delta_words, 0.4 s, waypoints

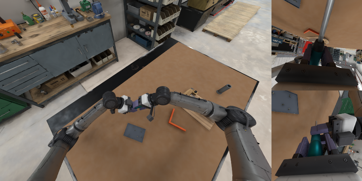R 14 533 200, -70 71 -4, -71 -70 0, 48. L -12 565 199, 73 69 0, -3 4 100, 29. Base. Head 0 60. Camera 762, 0 87 50, 100 0 0

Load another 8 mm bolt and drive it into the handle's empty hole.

R up 1 away 2 ccw 1 tipright 1 L up 1 tipaway 0 close 28 B500500500
